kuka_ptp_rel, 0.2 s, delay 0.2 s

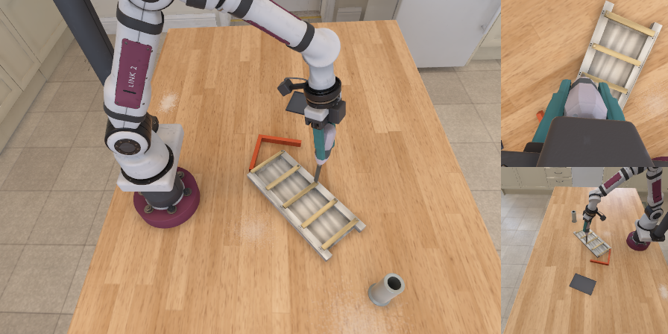R joints -10 20 108 -26 52 39, 406 39 937, 17 -12 -98, -57 -82 0, 33. Camera 282 -392 1489, -7 57 -82, 100 3 -6

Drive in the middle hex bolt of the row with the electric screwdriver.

PTP_REL {A1 -0.12, A2 -0.80, A3 -0.94, A4 -0.34, A5 2.06, A6 -0.94}
GRIP(23.0)
